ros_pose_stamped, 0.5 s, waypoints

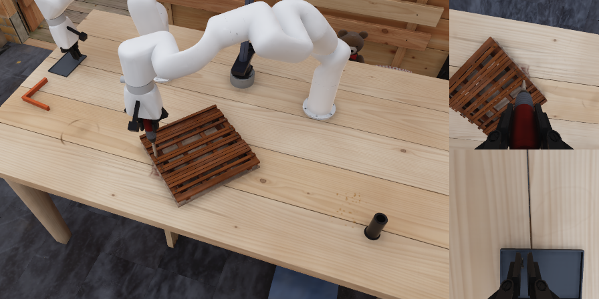R 108 -710 47, 1 22 -98, 100 -5 0, 9. L 515 -140 226, 2 0 -100, 14 -99 1, 32. Camera 1209 348 1122, -59 -21 -78, -32 95 -1
right_pose: {position: {x: 0.1075, y: -0.7104, z: 0.0469}, orientation: {x: -0.719, y: -0.687, z: -0.081, w: 0.075}}
right_gripper: {position: 0.0090}
left_pose: {position: {x: 0.5152, y: -0.1405, z: 0.2264}, orientation: {x: 0.997, y: 0.073, z: 0.010, w: 0.002}}
left_gripper: {position: 0.0315}

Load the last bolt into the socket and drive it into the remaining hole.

right_pose: {position: {x: 0.1039, y: -0.7113, z: 0.0456}, orientation: {x: -0.726, y: -0.679, z: -0.078, w: 0.074}}
right_gripper: {position: 0.0095}
left_pose: {position: {x: 0.5152, y: -0.1405, z: 0.2273}, orientation: {x: 0.997, y: 0.073, z: 0.010, w: 0.003}}
left_gripper: {position: 0.0000}
